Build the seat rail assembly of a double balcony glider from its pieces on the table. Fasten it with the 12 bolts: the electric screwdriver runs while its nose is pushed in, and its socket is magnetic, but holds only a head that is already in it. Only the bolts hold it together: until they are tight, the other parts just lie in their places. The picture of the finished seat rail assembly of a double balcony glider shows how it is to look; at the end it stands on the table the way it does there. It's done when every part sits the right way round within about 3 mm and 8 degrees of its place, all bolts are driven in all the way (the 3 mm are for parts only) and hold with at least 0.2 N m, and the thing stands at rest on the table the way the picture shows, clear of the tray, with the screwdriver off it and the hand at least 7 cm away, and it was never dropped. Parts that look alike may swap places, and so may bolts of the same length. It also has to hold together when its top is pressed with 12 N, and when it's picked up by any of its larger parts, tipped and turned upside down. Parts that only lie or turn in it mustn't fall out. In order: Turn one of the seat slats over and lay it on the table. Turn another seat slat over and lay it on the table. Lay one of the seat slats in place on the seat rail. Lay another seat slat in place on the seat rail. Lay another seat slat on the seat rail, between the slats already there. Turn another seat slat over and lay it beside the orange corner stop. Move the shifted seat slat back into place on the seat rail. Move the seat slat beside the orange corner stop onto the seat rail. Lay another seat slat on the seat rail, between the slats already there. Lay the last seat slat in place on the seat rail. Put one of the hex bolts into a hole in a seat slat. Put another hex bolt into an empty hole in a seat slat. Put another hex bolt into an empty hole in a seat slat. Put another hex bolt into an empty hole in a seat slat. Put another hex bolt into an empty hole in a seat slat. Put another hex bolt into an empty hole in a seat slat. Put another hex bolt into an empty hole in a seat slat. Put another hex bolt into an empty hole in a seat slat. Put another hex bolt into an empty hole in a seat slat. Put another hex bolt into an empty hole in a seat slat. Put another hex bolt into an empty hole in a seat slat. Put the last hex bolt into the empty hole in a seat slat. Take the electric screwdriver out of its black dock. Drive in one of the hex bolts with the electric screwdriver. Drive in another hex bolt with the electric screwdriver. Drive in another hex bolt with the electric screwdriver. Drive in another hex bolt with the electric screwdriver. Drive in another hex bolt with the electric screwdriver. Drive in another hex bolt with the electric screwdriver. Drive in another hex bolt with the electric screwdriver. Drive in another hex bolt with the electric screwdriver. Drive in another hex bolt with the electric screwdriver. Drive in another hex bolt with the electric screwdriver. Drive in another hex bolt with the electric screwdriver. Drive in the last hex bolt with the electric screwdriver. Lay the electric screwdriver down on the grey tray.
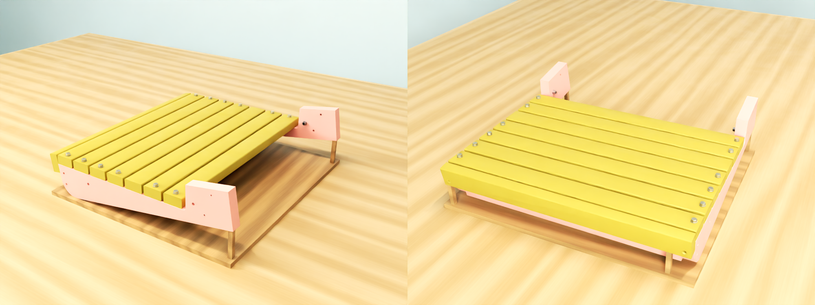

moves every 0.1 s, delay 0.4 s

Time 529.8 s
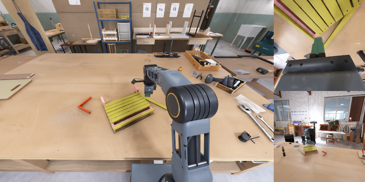C540 R522620381497600502512498599000e538552299

R491510543502519506500
R491512540502517506500
R492514533502513505500
R494512525502510504500
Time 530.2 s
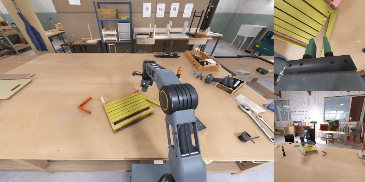C540 R518622400489599508541497591032e537563313

R497509516501506502500
R499506509
hold
hold
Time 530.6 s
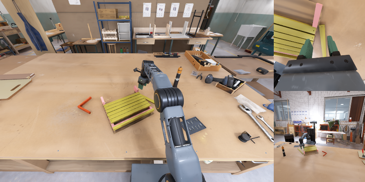C540 R514628414484598512559499581045e535577324

hold
R500500501
hold
R500500500500501500500
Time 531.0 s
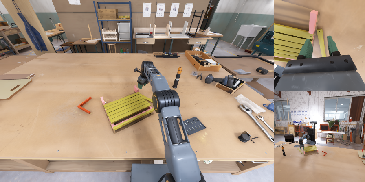C540 R514629416484598513561499580045e535581326

hold
hold
hold
hold
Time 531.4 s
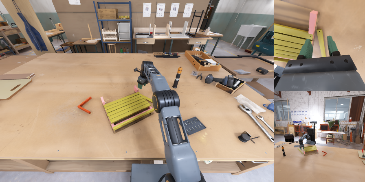C540 R514629416484598513561499579045e535581327

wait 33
R503501498
R507503495
R514505489498500498500
R521508483497500497500
R526511478497500496500
R530513476496500495500
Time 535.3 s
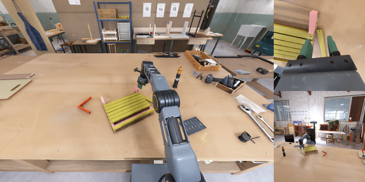C540 R515629416484598513561499579045e536579325

R531515476496500494500
R529517478496500494500
R526520480496500495500
R524525482496500496500
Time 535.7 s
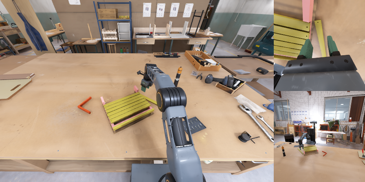C540 R524634408489599509561499579045e539570320

R521527485497500497500
R515527489498500497500
R509524493
R505519496
